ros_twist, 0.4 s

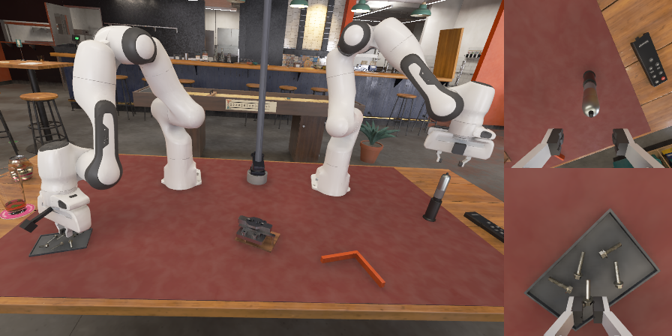R 480 -632 35, 11 -5 -99, -44 -90 0, 11. L 273 708 257, -1 0 -100, 50 87 0, 55. Camera 1167 -93 597, -91 5 -41, 3 100 6

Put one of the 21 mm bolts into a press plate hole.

right_twist: {linear: {x: -0.016, y: 0.172, z: 0.090}, angular: {x: 0.10, y: 0.19, z: -0.10}}
right_gripper: {position: 0.007}
left_twist: {linear: {x: 0.000, y: 0.000, z: 0.000}, angular: {x: 0.00, y: 0.00, z: 0.00}}
left_gripper: {position: 0.055}
